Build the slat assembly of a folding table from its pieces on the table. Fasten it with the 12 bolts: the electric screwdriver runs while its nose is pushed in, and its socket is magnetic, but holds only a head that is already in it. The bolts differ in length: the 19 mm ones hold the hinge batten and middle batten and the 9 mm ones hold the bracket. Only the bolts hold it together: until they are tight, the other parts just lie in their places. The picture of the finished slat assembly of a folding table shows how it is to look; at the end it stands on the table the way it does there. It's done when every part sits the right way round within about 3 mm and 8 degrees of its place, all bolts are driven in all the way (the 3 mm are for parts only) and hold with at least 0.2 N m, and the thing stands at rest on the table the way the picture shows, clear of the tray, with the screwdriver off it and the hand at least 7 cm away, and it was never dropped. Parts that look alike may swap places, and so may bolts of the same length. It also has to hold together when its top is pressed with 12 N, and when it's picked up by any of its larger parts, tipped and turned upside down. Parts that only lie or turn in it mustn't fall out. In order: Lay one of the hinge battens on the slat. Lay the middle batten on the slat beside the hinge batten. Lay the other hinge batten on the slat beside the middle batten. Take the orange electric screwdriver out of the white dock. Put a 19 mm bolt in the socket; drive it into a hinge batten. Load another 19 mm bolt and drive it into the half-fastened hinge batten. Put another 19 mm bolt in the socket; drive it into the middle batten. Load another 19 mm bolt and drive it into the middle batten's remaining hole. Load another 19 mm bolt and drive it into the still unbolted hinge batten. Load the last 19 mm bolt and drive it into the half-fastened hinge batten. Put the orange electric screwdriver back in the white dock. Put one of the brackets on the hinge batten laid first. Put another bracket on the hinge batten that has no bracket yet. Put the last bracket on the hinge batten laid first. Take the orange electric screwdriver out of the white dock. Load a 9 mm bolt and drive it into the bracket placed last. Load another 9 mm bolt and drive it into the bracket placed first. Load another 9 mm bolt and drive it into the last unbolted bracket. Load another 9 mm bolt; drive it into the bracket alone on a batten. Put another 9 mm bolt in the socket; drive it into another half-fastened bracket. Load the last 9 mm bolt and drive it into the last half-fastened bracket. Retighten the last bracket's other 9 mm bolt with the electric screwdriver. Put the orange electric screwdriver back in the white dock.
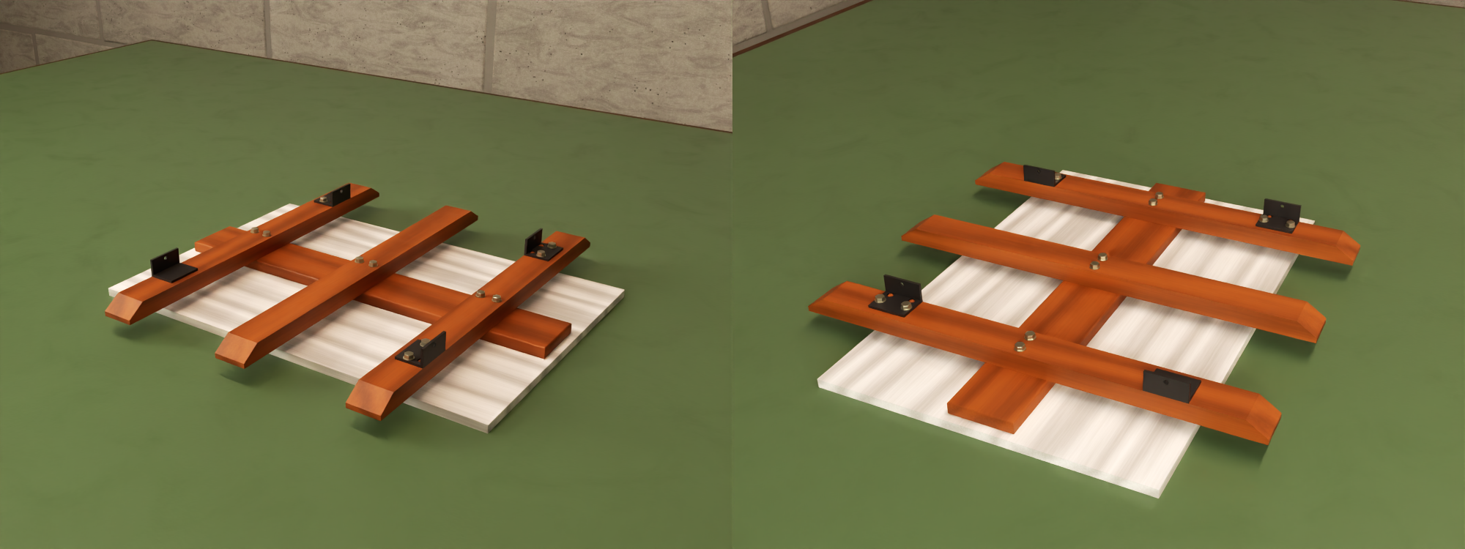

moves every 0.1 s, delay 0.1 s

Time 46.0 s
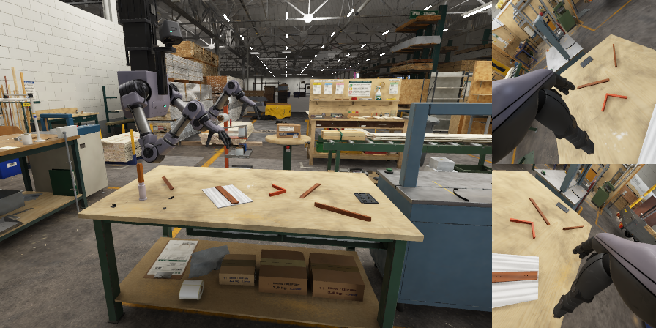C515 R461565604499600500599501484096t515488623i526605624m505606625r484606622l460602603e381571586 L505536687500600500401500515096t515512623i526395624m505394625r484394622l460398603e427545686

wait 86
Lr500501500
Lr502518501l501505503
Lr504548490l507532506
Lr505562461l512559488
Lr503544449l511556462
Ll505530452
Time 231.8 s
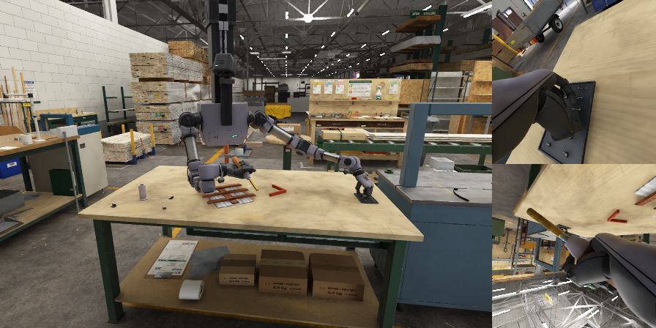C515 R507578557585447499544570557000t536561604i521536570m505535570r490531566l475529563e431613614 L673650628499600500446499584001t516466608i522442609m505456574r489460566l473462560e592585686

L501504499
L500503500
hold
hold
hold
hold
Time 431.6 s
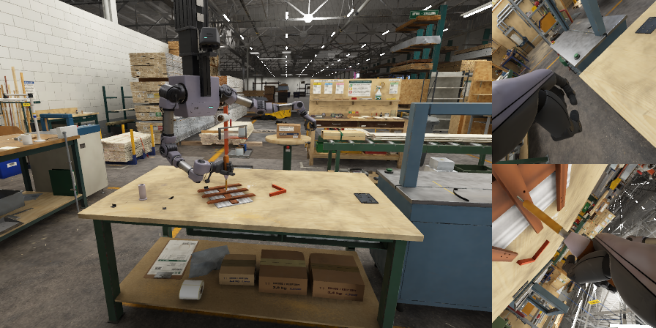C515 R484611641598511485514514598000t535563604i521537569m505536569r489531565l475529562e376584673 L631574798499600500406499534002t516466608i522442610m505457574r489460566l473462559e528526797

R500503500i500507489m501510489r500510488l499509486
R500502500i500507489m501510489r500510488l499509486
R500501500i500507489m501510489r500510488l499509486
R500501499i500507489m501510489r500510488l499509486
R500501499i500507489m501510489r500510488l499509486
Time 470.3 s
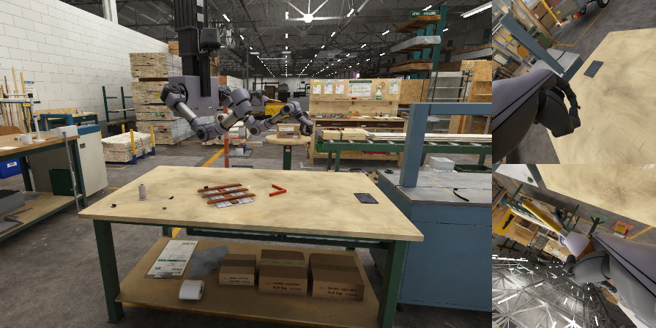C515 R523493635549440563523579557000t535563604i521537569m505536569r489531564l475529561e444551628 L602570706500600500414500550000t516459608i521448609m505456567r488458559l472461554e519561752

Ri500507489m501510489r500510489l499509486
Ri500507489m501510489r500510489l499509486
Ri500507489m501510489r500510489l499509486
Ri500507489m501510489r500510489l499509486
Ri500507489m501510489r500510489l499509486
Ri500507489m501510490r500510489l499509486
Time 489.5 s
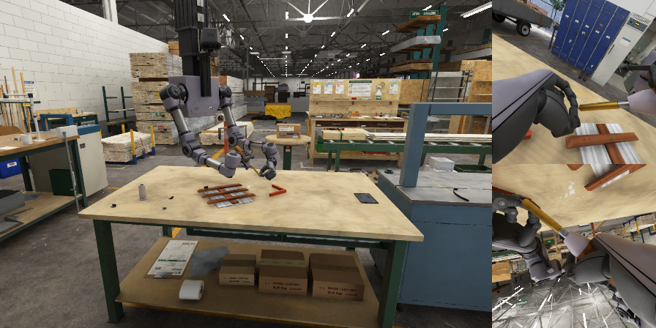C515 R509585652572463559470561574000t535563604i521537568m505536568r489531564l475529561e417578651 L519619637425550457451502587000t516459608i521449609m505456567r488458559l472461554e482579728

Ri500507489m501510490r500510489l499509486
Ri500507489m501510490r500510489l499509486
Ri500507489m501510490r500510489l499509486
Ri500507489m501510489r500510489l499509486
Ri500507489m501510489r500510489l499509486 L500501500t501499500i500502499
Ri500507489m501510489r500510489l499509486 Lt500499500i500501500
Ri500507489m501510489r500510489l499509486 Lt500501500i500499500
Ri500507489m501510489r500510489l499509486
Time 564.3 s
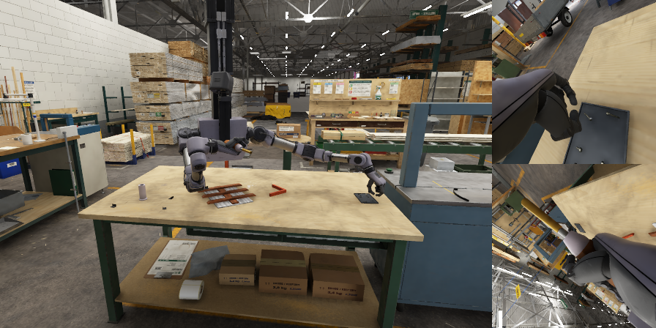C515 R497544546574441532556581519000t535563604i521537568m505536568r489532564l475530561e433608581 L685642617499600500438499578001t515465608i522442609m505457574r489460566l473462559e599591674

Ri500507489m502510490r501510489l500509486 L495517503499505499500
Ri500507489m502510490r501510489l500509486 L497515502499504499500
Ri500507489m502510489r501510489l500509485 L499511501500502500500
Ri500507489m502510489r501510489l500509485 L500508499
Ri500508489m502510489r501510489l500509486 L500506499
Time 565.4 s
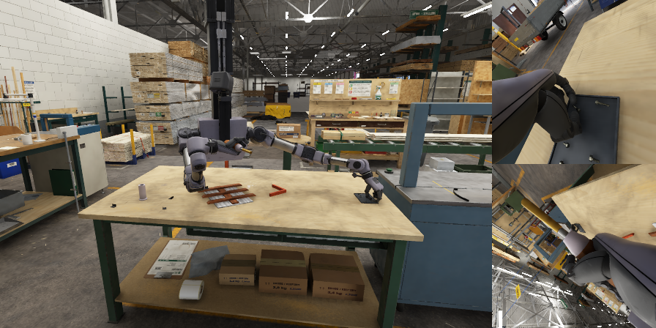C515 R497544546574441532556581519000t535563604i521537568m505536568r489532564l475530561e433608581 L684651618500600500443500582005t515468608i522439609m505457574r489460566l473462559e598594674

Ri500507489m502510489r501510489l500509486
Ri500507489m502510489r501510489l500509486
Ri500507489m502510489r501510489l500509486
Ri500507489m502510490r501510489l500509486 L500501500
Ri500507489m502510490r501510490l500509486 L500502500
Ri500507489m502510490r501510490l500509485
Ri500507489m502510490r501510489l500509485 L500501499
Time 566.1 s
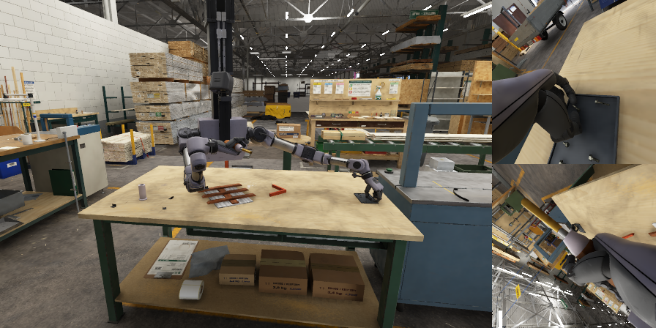C515 R497544546574441532556581519000t535563604i521537568m505536568r489532564l475530561e433608581 L684652618500600500443500582005t515468608i522439609m505457574r489460566l473462559e598594674

Ri500507489m502510490r501510489l500509485 L499502499t501496500i500502500
Ri500507489m502510490r501510489l500509486 Lt500495500i499504500
Ri500507489m502510489r501510489l500509486 L499501500t500495500
Ri500507489m502510489r501510489l500509486 Lt500498499i500502499
Ri500507489m502510489r501510489l500509485 Lt501496498i500503498m500500497r500500497l500500498
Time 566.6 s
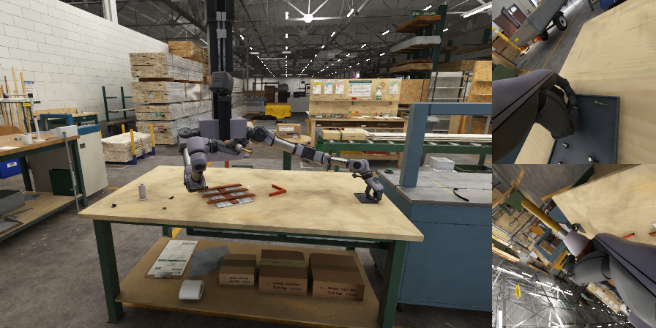C515 R497544546574441532556581519000t535563604i521537568m505536568r489532564l475530561e433608581 L684652618500600500443500582000t515463608i522443609m505457574r489460566l473462559e598594674

Ri500507489m502510490r501510489l500509485 L500502500t501494497i500505497
Ri500507489m502510490r501510489l500509486 Lm500500497r500500497l500500497
Ri500507489m502510490r501510489l500509486 Lm500500497r500500497
Ri500507489m502510490r501510489l500509486 Lt501497499i500503499m500500497l500500498
Ri500507489m502510489r501510489l500509485 Lm500500497r500500497l500500498
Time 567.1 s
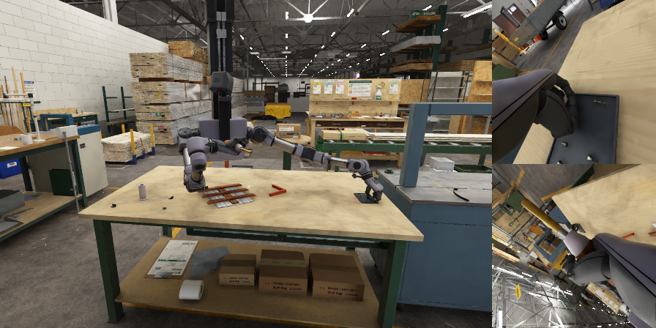C515 R497544546574441532556581519000t535563604i521537568m505536568r489532564l475530561e433608581 L684652618500600500443500582000t516459606i522446607m505456570r489460562l473462556e598594673

Ri500507489m502510489r501510489l500509485 L500501499t500497499i500503499m500500497r500500497l500500498
Ri500507489m502510489r501510489l500509486 Lt500498500i500502500m500500497l500499498
Ri500507489m502510490r501510489l500509486 Lt500499500i500501500m500500497r500499498l500499498
Ri500507489m502510490r501510489l500509486 L499502500t500500501m500499498
Ri500507489m502510490r501510489l500509485 Lt501498500i500501499m500499500r500498500l500499500
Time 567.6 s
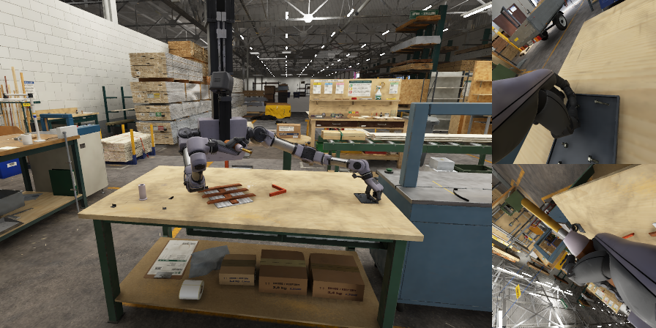C515 R497544546574441532556581519000t535563604i521537568m505536568r489532564l475530561e433608581 L684652618500600500443500582000t516459607i521447608m505456565r488459558l473462553e598594673

Ri500507489m502510490r501510489l500509485 L499501500t501496499i500503498m500499500r500499500l500499499
Ri500507489m502510489r501510489l500509486 Li500504498m500500499r500499499
Ri500507489m502510489r501510489l500509486 Lm500500498
Ri500507489m502510489r501510489l500509486 Ll500499499
Ri500507489m502510490r501510489l500509485 L499502500t501499500i500502499m500500501
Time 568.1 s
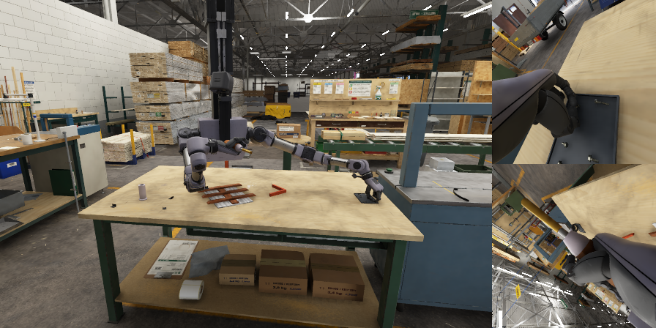C515 R497544546574441532556581519000t535563604i521537568m505536568r489532564l475530561e433608581 L684652618500600500443500582000t516458607i521447608m505455563r488458557l472460552e598594673

Ri500508489m502510490r501509489l500509485 Lr500500501l500500501
Ri500508489m502510490r501509489l500509486 Lm500500503r500501502l500501502
Ri500507489m502510490r501510489l500509486
Ri500507489m502510490r501510489l500509486
Ri500507489m502510489r501510489l500509485 Lr500500501
Ri500507489m502510489r501510489l500509485 Ll500500501
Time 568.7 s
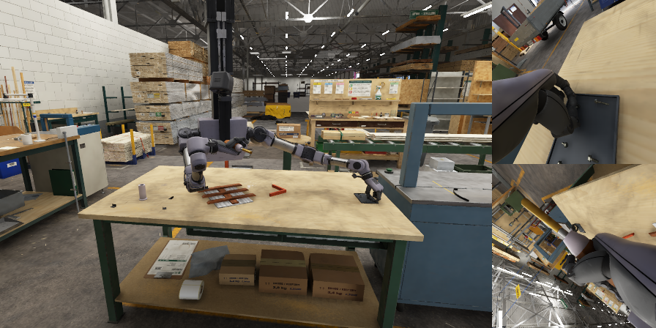C515 R497544546574441532556581519000t535563604i521537568m505536568r489532564l475530561e433608581 L684652618500600500443500582000t516458607i521447608m505455566r488459559l472461553e598594674

Ri500508489m502510489r501510489l500509486 Li500503499
Ri500508490m502510490r501510489l500509486
Ri500507490m502510490r501510489l500509486
Ri500507489m502510490r501510489l500509485
Ri500507489m502510490r501509489l500509485
Ri500507489m502510490r501510489l500509486
Ri500507489m502510490r501510489l500509486
Ri500507489m502510489r501510489l500509486
Ri500507489m502510489r501509489l500509485 Li500503498
Ri500507489m502510489r501509489l500509485
Ri500507489m502510490r501510489l500509486
Ri500507489m502510490r501510489l500509486
Ri500507489m502510490r501510489l500509486
Ri500507489m502510490r501510489l500509486
Ri500507489m502510490r501510489l500509486
Ri500507489m502510490r501510489l500509486
Ri500507489m502510489r501510489l500509485
Ri500508489m502510489r501510489l500509485
Ri500508489m502510490r501510489l500509486
Ri500507490m502510490r501510489l500509486
Ri499507490m502510490r501510489l500509486
Ri499507489m502510490r501510489l500509486
Ri499507489m502510490r501510489l500509485
Ri499507489m502510489r501510489l500509485
Ri499508489m502510489r501510489l500509486
Ri499508489m502510490r501510489l500509486 Lt501499501
Ri499507489m502510490r501510489l500509486
Ri499507489m502510490r501510489l500509486
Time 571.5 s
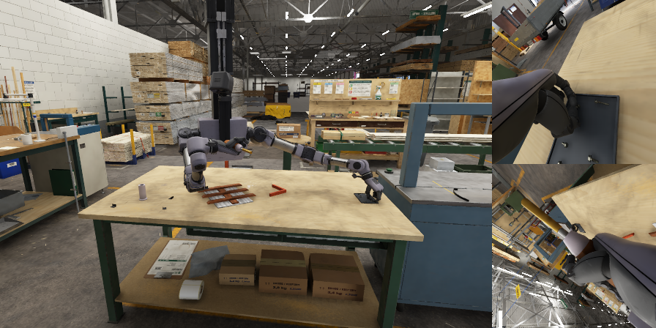C515 R497544546574441532556581519000t535563603i521537568m505536568r489532564l475530561e433608581 L684652618500600500443500582000t516459607i521447608m505455566r488458559l472461554e598594674

Ri499507489m502510490r501510489l500509485
Ri499508489m502510490r501510489l500509485 Lt501499500
Ri499508489m502510490r501510489l500509486
Ri499507490m502510489r501510489l500509486
Ri499507489m502510489r501510489l500509486
Ri499507489m502510489r501510489l500509486
Ri499507489m502510490r501510489l500509486 L499493500
Ri499508489m502510490r501510489l500509486 L499479500
Ri499508489m502510490r501510489l500509485 L494469495
Ri499507490m502510490r501510489l500509485 L484468485500501500500
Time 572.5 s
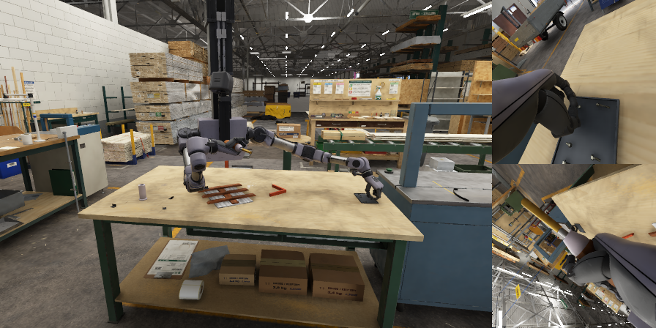C515 R497544546574441532556581519000t535563603i521537568m505536568r489532564l475530561e433608581 L683647618500600500443500582000t516459607i521447608m505455566r488458559l472461554e599592676

Ri499507490m502510490r501510489l500509486 L471476475500503500500
Ri499507489m502510490r501510489l500509486 L461488469
Ri499507489m502510489r501510489l500509486 L457495467499503501500
Ri499507489m502510489r501510489l500509485 L456496465499504501500
Ri499508489m502510489r501510489l500509485 L458494465500504501500
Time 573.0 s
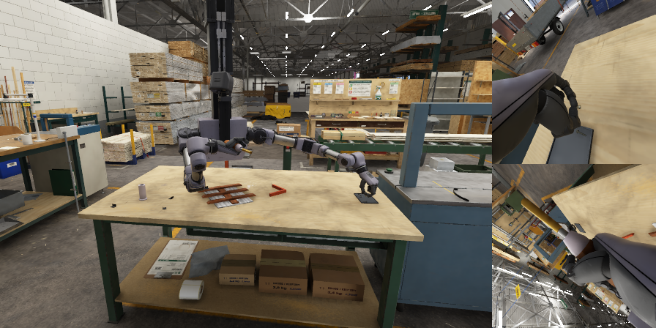C515 R497544546574441532556581519000t535563604i521537568m505536568r489532564l475530561e433608581 L667639605500600500446500584000t516459607i521447608m505455566r488458559l472461554e601582687

Ri499508489m502510490r501510489l500509486 L459494465500503500500
Ri499508490m502510490r501510489l500509486 L459494464500503500500
Ri499507490m502510490r501510489l500509486 L460495464499504500500
Ri499507489m502510490r501510489l500509486 L459496463499504501500
Ri499507489m502510490r501509489l500509485 L457496463500503501500
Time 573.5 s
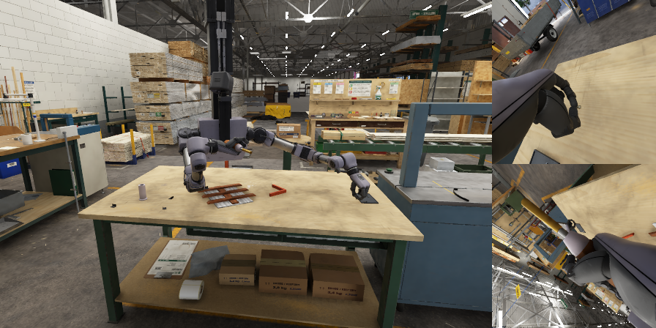C515 R497544546574441532556581519000t535563603i521537568m505536568r489532564l475530561e433608581 L646636586500600500451500587000t516459607i521447608m505455566r488458559l472461554e598595682

Ri499507489m502510490r501509489l500509485 L456496463501503500500
Ri499507489m502510490r501510489l500509486 L457496464500503500500
Ri499507489m502510489r501510489l500509486 L458495464500503500500
Ri499507489m502510489r501510489l500509486 L460494466500503500500
Ri499507489m502510489r501510489l500509486 L460494465500504500500
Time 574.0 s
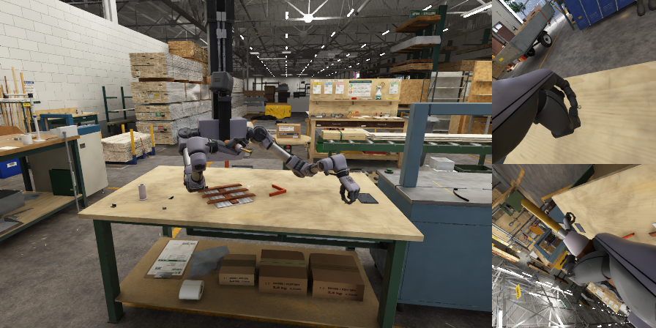C515 R497544546574441532556581519000t535563604i521537568m505536568r489532564l475530561e433608581 L624633568500600500456500590000t516459607i521447608m505455566r488458559l472461554e586614662

Ri499507489m502510490r501510489l500509486 L459495464501504500500
Ri499508489m502510490r501510489l500509486 L461496466501503500500
Ri499508489m502510490r501510489l500509485 L466496472500502500500
Ri499507489m502510490r501510489l500509485 L477498483500502500500
Ri499507489m502510490r501510489l500509486 L490499493
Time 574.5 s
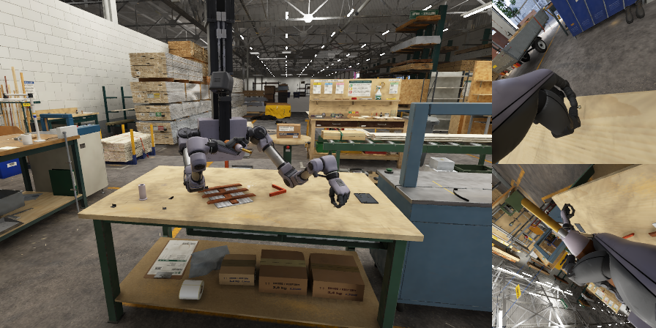C515 R497544546574441532556581519000t535563604i521537568m505536568r489532564l475530561e433608581 L605631552500600500461500592000t516459607i521447608m505455566r488458559l472461554e569623639

Ri499507489m502510490r501510489l500509486
Ri499508489m502510490r501510489l500509486
Ri499508489m502510490r501510489l500509485
Ri499507489m502510489r501510489l500509485
R500498500i499507489m502510489r501510489l500509486 L501499500
R500494500i499507489m502510490r501510489l500509486 L501496500
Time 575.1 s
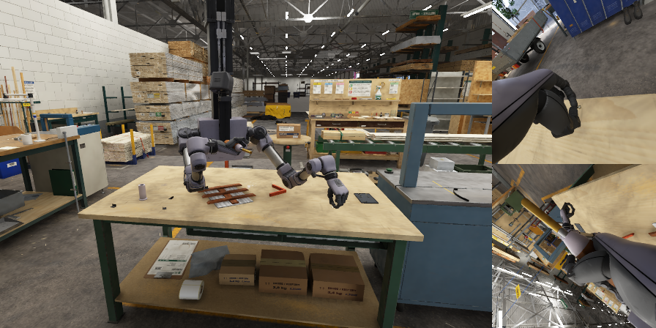C515 R497544546574441532556581519000t535563604i521537568m505536568r489532564l475530561e433608581 L604631551500600500461500592000t516459607i521447608m505455566r488458559l472461554e566623637

R501489500i499508490m502510490r501510489l500509486e500490500 L500490500e500490501
R501484500i499508490m502510490r501510489l500509486 L500485500e499484501
R500480500i499507489m502510490r501510489l500509485e500480501 L500481499e499479501
R500477500i499507489m502510489r501509489l500509485e500477500 L500478500e499477500
R500473499i499507489m502510489r501510489l500509486e500473500 L500473500e500473500
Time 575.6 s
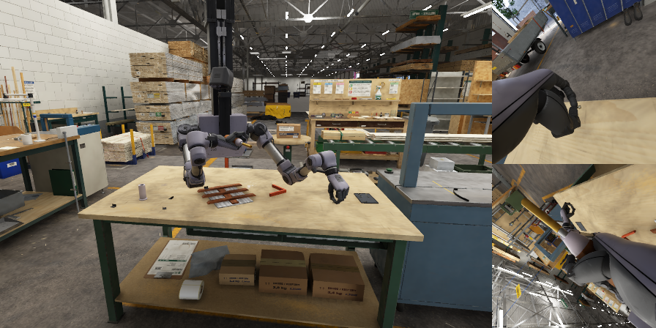C515 R497537546574441532556581519000t535563603i521537568m505536568r489532564l475530561e433602581 L604624551500600500461500592000t516459607i521447608m505455566r488458559l472461554e566617637

R501469499i499507489m502510490r501510489l500509486e500468500 L500469500e500468501
R501466500i499507489m502510490r501510489l500509486e500466501 L500467499e499465501
R500463500i499507489m502510490r501510489l500509486e499462502 L500464499e498461502
R500461500i499507489m502510490r501510489l500509486e499459504 L500462499e498456503
R500460500i499507489m502510490r501510489l500509485e498455506 L500460499e497451505
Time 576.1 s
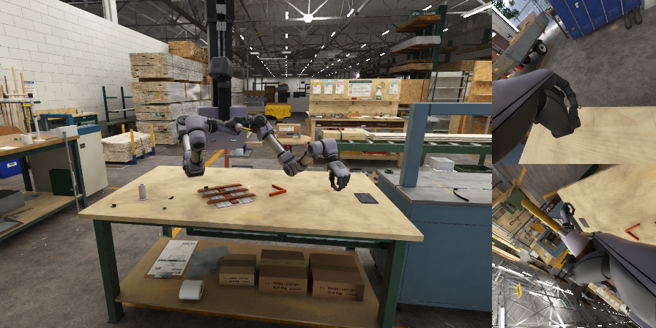C515 R497520546574441532556581519000t535563604i521537568m505536568r489532564l475530561e433588579 L604607551500600500461500592000t516459607i521447608m505455566r488458559l472461554e567604636

R500459500i499507489m502510490r501510489l500509485e498453508 L500460499e495447507
R500459500i499508489m502510489r501510489l500509486e497451511 L500460500e494443509
R500460500i499508489m502510489r501510489l500509486e497450513 L500461500t500499500e493440512
R500462500i499507489m502510490r501510489l500509486e497450516 L499462500e491438514
R500465500i499507489m502510490r501510489l500509486e496451518 L499465499e490437516
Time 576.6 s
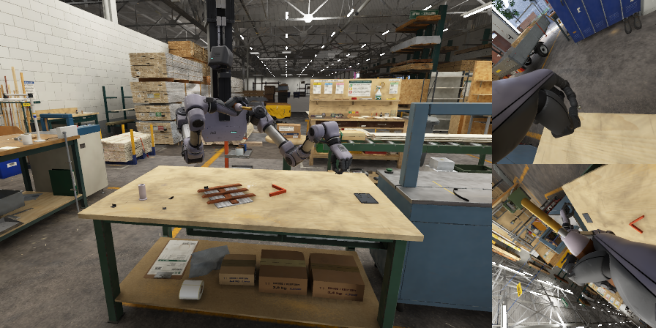C515 R497500546574441532556581519000t535563604i521537568m505536568r489532564l475530561e434569576 L605587551499600500462499592000t516459607i521447608m505455566r488458559l472461554e569588633

R500467500i499507489m502510490r501510489l500509486e496451520 L499467499i500503498e489436518
R500470500i499508489m502510490r501510489l500509485e496453521 L500471499e489437520
R500474500i499508489m502510490r501510489l500509485e495457522 L500475500e488440521
R500478500i499507489m502510490r501510489l500509486e495461523 L499479500e488443522
R500482500i499507489m502510489r501510489l500509486e495465523 L499483499e487448522
